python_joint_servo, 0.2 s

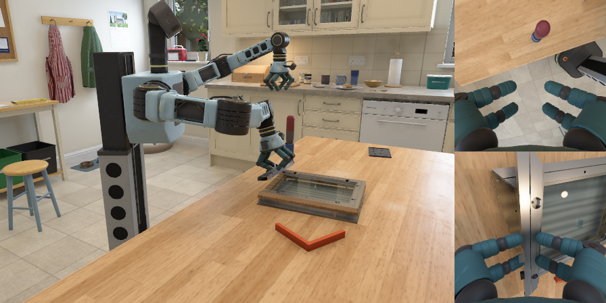R joints 86 30 -95 107 -113 91 -68, 476 -102 73, 27 -18 -95, 78 -53 33, 15, tips 19 -16 108, 19 15 109, -19 15 109, -19 -16 108. L joints 110 52 -86 78 99 -112 68, 513 325 301, 0 0 -100, -76 -64 0, 35, tips 19 26 110, 19 -25 110, -19 -25 110, -19 26 110. Torso joints 608. Base. Camera 345 -1257 485, -4 96 -28, 100 4 -1
right.servo_j([1.500, 0.531, -1.663, 1.872, -1.978, 1.593, -1.184])
right.gripper.move(0.015)
right.move_thumb(0.019, -0.016, 0.108)
right.move_index(0.019, 0.015, 0.109)
right.move_middle(-0.019, 0.015, 0.109)
right.move_ring(-0.019, -0.016, 0.108)
left.servo_j([1.925, 0.900, -1.499, 1.357, 1.720, -1.952, 1.191])
left.gripper.move(0.035)
left.move_thumb(0.019, 0.026, 0.110)
left.move_index(0.019, -0.025, 0.110)
left.move_middle(-0.019, -0.025, 0.110)
left.move_ring(-0.019, 0.026, 0.110)
torso.move(0.608)
base.move(0.000, 0.000, 0.000)

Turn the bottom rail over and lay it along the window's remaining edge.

right.servo_j([1.496, 0.503, -1.672, 1.850, -1.997, 1.536, -1.304])
right.gripper.move(0.000)
right.move_thumb(0.019, -0.012, 0.106)
right.move_index(0.019, 0.005, 0.101)
right.move_middle(-0.019, 0.005, 0.101)
right.move_ring(-0.019, -0.008, 0.104)
left.move_thumb(0.019, 0.025, 0.110)
left.move_index(0.019, -0.026, 0.110)
